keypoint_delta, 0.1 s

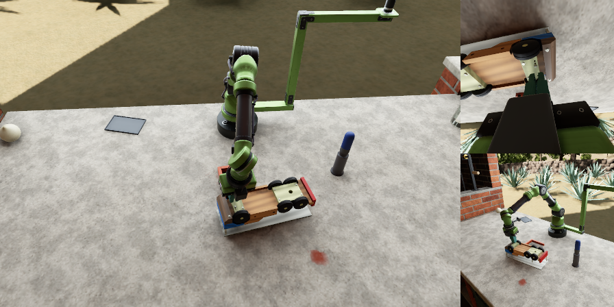R 16 807 608, -9 97 23, -96 -2 -27, 6. Camera 1685, 0 71 70, 100 -1 0

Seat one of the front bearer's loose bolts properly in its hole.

R501500499490501498502500501
